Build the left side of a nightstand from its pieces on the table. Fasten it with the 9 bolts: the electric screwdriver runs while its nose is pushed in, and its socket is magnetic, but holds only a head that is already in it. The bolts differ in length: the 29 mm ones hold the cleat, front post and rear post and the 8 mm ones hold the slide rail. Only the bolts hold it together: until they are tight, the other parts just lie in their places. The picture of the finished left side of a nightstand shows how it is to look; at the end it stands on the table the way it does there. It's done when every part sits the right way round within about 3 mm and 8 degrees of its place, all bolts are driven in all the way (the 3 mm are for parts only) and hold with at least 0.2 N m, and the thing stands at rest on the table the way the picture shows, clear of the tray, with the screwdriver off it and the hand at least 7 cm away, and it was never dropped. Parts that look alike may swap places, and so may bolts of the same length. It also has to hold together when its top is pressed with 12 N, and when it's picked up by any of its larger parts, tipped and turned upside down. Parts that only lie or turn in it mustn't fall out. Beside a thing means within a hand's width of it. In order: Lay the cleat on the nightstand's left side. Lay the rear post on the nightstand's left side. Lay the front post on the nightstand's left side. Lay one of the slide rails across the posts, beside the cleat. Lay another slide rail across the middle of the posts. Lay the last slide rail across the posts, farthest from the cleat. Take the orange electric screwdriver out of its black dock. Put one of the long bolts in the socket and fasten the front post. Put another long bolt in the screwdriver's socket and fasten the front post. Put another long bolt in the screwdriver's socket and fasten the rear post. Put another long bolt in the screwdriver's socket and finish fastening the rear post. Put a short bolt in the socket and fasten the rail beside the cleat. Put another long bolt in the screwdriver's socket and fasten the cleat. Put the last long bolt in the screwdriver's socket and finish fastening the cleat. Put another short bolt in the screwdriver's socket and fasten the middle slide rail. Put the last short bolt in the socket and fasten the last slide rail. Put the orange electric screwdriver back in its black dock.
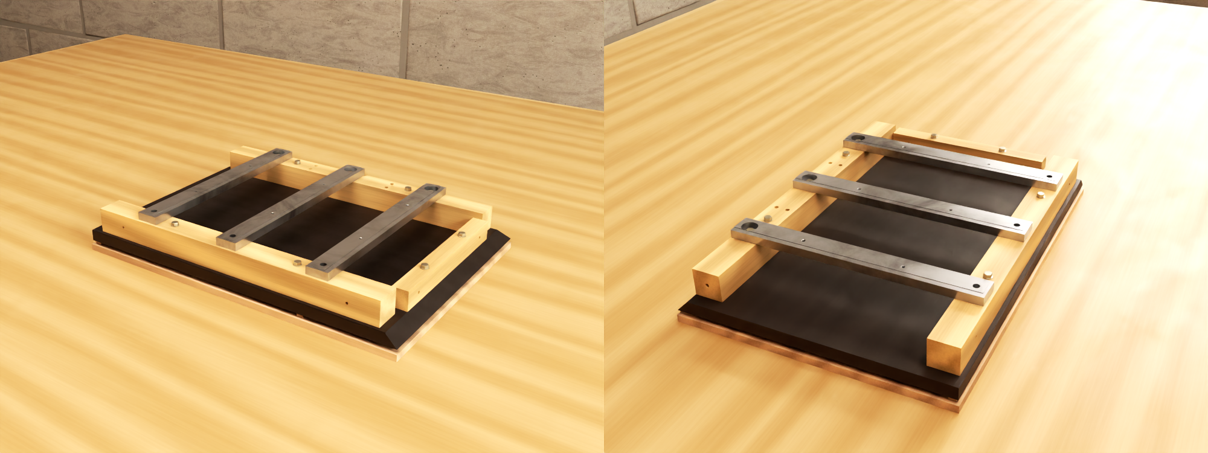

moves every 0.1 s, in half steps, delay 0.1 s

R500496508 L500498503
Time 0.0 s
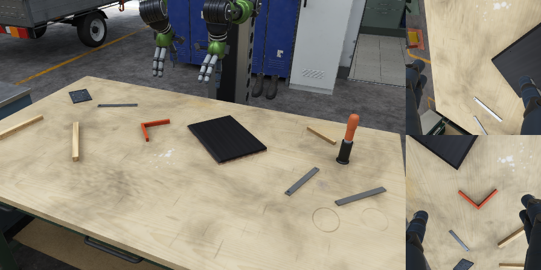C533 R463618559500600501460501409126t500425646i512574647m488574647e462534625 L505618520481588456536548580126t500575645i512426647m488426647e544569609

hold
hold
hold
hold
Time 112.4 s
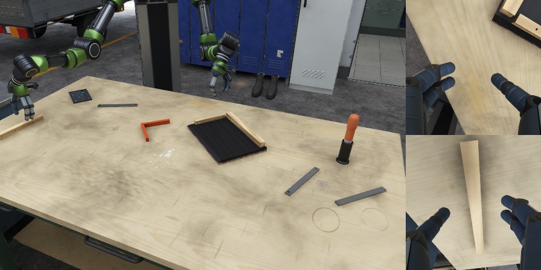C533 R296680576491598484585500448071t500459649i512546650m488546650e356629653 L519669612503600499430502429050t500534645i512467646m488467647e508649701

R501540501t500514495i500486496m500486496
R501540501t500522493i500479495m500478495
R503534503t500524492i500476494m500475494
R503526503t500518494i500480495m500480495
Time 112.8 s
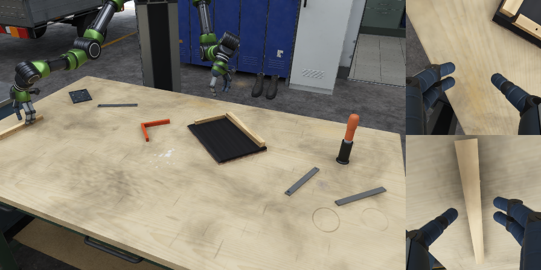C533 R296687576491598484585500448035t500477643i512529646m488529646e356629653 L519669612503600499430502429050t500534645i512467646m488467647e508649701

R501518504t500488504i500505502m500505502
Rt500481506i500511503m500512503
Rt500479505i500513503m500513503
Rt500492501i500506501m500506501
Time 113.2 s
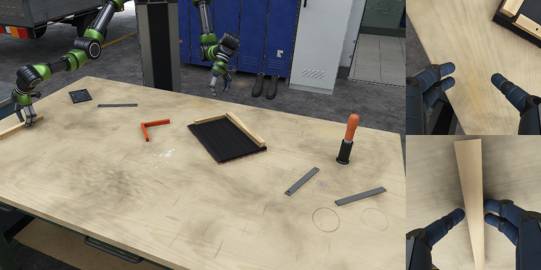C533 R296690576491598484585500448039t500471645i512528646m488528646e356629653 L519669612503600499430502429050t500534645i512467646m488467647e508649701

Rt500499500i500501500m500501500
Rt500503500
Rt500503500
hold
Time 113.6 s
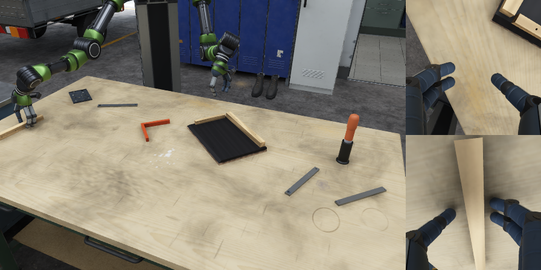C533 R296690576491598484585500448046t500467646i512530646m488531647e356629653 L519669612503600499430502429050t500534645i512467646m488467647e508649701

hold
Rt500504500i500497500m500497500
Rt500506500i500495500m500495500
Rm500495500
Rt500506500i500495500m500495500
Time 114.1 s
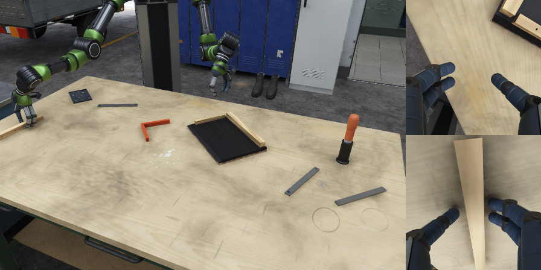C533 R296690576491598484585500448036t500473646i512527646m488527647e356629653 L519669612503600499430502429050t500534645i512467646m488467647e508649701

Rt500506500i500496500m500495500
Rt500506500i500496500m500495500
Rt500506500i500496500m500495500
Rt500506500i500496500m500495500
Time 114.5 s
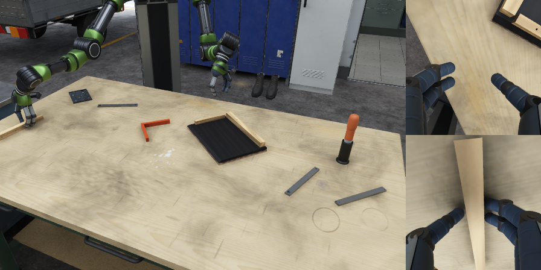C533 R296690576491598484585500448025t500480646i512522646m488521647e356629653 L519669612503600499430502429050t500534645i512467646m488467647e508649701

Rt500506500i500496500m500495500
Rt500506500i500496500m500501500
Rt500502499i500501500m500499499
Rt500509496i500494498m500493498
Rt500517492i500487496m500485495
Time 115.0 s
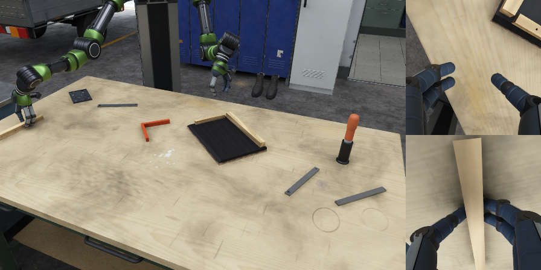C533 R296690576491598484585500448020t500484646i512521647m488521647e356629653 L519669612503600499430502429050t500534645i512467646m488467647e508649701

Rt500523488i500481493m500480493
hold
hold
Rt500520490m500480492
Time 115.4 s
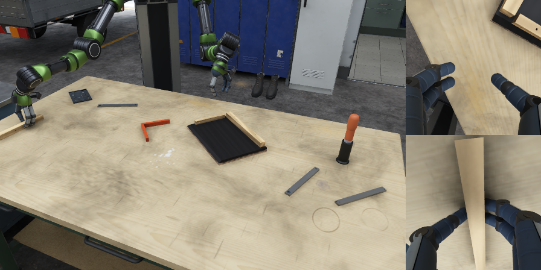C533 R296690576491598484585500448016t500486644i512519646m488519646e356629653 L519669612503600499430502429050t500534645i512467646m488467647e508649701

hold
Lt500501500
R501490501 L499498501497502497500
R501484501 L493496501496506493500t500502500i500499500m500499500
R501470501 L486496503491512486500
R500458503 L479494502489518477500t500502500i500498500m500498500
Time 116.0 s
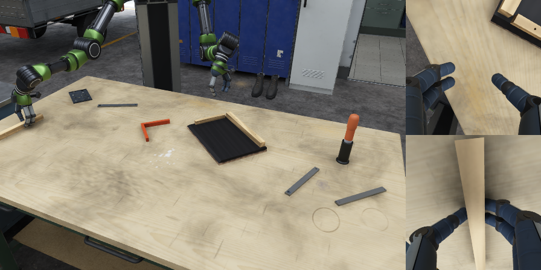C533 R296688576491598484585500448016t500486644i512519646m488519646e356629653 L518669612507600497428503431052t500535645i512466646m488466647e507650702

R501448504 L473494502486524472500
R506442506 L469492500483528469500t500502500i500497500m500497500
R517444506499494501500 L467492502481530468500m500498500
R533448507499488501500 L467492502480530466500t500502500i500497500m500497500
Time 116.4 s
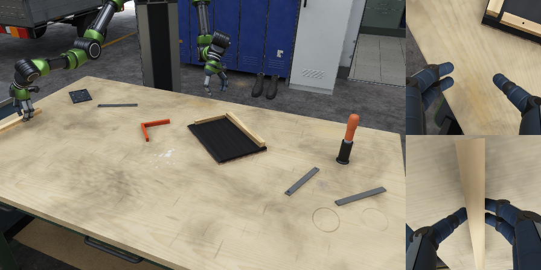C533 R297680576491598484586500449016t500486644i512519646m488519646e356630653 L513668612522597487420510441056t500537645i512464646m488464647e502652705

R555456510499480504500 L467492502480530466500t500502500m500498500
R575464512499474504500t500520491 L467492502481530465500t500503500i500498500m500498500
R592472515497468506500 L466492503481530465500t500502500m500498500
R603476515497464506500 L467492502481530465500t500502500i500498500m500498500
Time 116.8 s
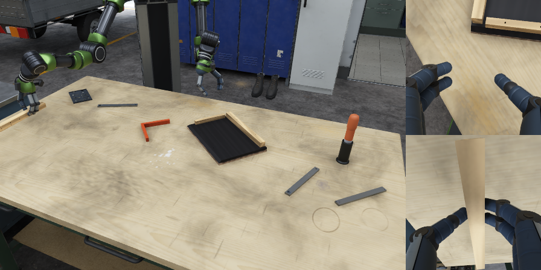C533 R307674577491598482592501460016t500486645i512519646m488519646e363637658 L508667611536589472414520453060t500540645i512462646m488462647e498655711

R608478517497464506500 L467494502480530466500m500498500
R609478515497462506500i500482493 L467492502480530466500t500502500i500497500m500498500
R609478515497462506500 L466492503480530466500m500498500
R609478518499462504500 L467492502481530465500t500503500i500497500m500497500
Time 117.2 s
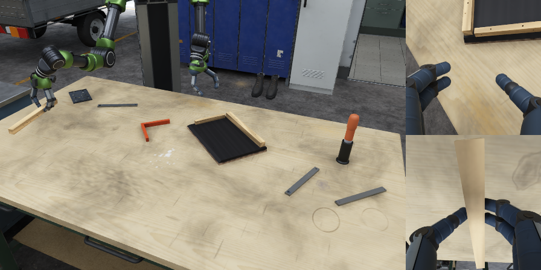C533 R324671579492597478598504480016t500486645i512519646m488519646e372646665 L503666611546577456412533465064t500541645i512460646m488460647e494658717

R608480517499462504500 L467492502480530466500t500502500
R608480517497462506500 L467494502480530466500t500503500i500498500m500497500
R608480517497462506500 L467494502480530466500
R608478517497462506500 L467494502479530465500t500502500i500498500m500498500
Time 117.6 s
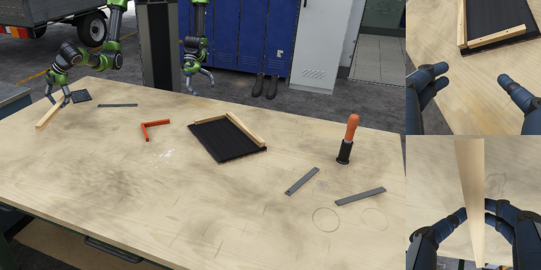C533 R341668581493597476600507501016t500486645i512519646m488519646e379651672 L498664610551562441415546475069t500544645i512458646m488457647e492660725

R606478515497462506500 L469494503480530463500
R606478515497460506500i500482493 L469494503481530465500
R608480517497460506500t500520491 L470494502481530465500
R608478517499462504500 L470494502480530466500
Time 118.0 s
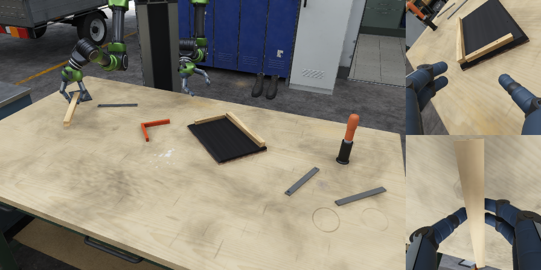C533 R358665583495596473597511522016t500486645i512519646m488519646e385654678 L493663610551545427422560483071t500545645i512456646m488456647e492662732

R609480518499462504500 L472494500480530466500
R609478518497462503500 L470494502480530466500
R609480518496462504500 L472494500480530466500
R609480515496462504500 L470494502480530466500
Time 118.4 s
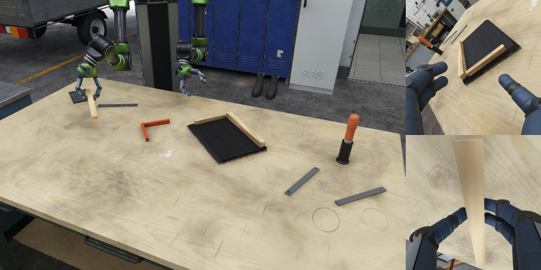C533 R375662586499596472590513541016t500486645i512519646m488519646e390656683 L488662609544528415432573488071t500545645i512456646m488456647e493663738

R609480515497462506500 L470494502480530466500
R609480515497460506500 L472494500479530465500
R609480515497460506500 L470494499480530463500
R608480517497460506500 L470494499481530465500
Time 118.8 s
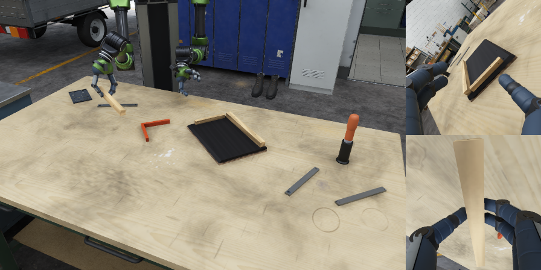C533 R393659588501595470578517559016t500486645i512519646m488519646e394657686 L483661608533510406446583490071t500545645i512456646m488456647e494663744

R606480515499462504500 L472494500481530465500
R606480515497462503500 L472494500480530466500
R606480515497462503500m500480492 L473494499480530466500
R606480515496462504500 L472494497480530466500
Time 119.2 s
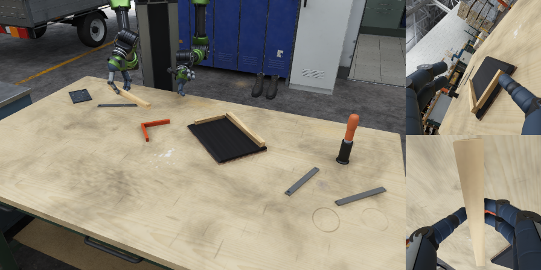C533 R410656590505595470564520574016t500486645i512519646m488519646e398658687 L478659608518495402461591489071t500545645i512456646m488456647e494663747

R606478515497462506500 L473494499481530465500
R606478515497462506500 L473494499481530465500
R606478515499462504500 L473492499480530466500
R606478515499462504500 L472492497480530466500
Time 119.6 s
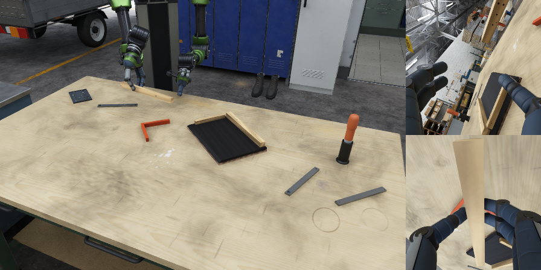C533 R427653592508595470546523586016t500486645i512519646m488519646e403657687 L473658607499483401477596484071t500545645i512456646m488456647e495663749

R602478514497462503500 L473494499481528468500
R592480512497466503500 L476492499483526469500
R574484511497472503500t500519491 L480494500487520476500
R554488508499480501500 L486494500490516482500
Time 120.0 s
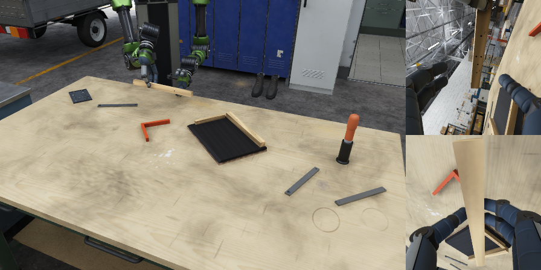C533 R442650594511595471528525593016t500486645i512519646m488519646e407655685 L469657607481476405490597477071t500545645i512456646m488456647e495663749

R530492507 L492496500
hold
hold
hold
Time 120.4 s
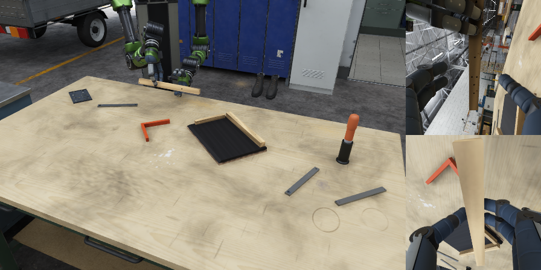C533 R446650595512595471524525594016t500486645i512519646m488519646e408655685 L467657607476475406494597475071t500545645i512456646m488456647e495663748

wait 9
L500498500t500498500i500501500m500501500
L499498496499500501500t500494500i500504500m500504500
L496496487497500503500t500490499i500508500m500507499
L496494476497502506500t500485498i500512499m500512499
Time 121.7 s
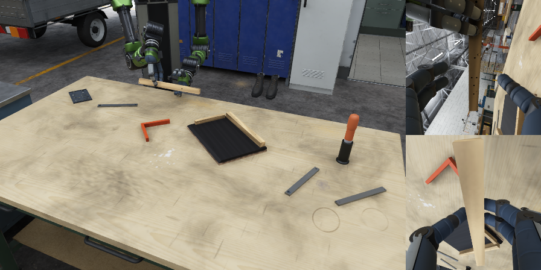C533 R446650595513595471524525594016t500486645i512519646m488519646e408655685 L467657606477474406493597475063t500540645i512459646m488459646e495663747

L494492466497502508500t500488498i500511499m500511499
Ri500482493 L493490459499504510500t500486498i500513499m500513499
L490488456499504510500i500510499m500510499
L490488456t500489499i500511499m500511499
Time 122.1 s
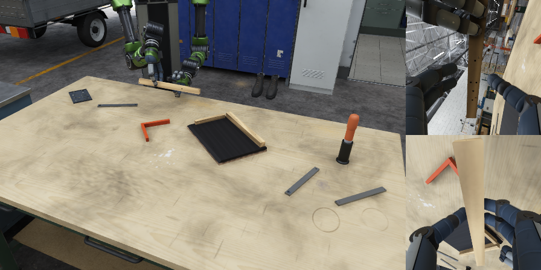C533 R446650595512595471524525594016t500486645i512519646m488519646e408655685 L466656599476472407488596474034t500524643i512473645m488473645e494663741

L490488462499502504500t500505502i500498501m500499501
L493488468
Rt500519492 L493490476
L494492480t500504501m500497501
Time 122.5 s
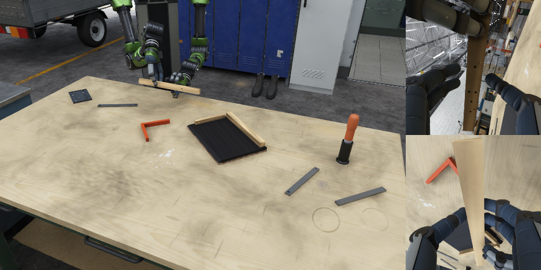C533 R446650595513595471524525594016t500486645i512519646m488519646e408655685 L465654594476471407486595473038t500528645i512472646m488473646e493662735

L496496487
Rm500480491
Rt500520491 L499496499
hold
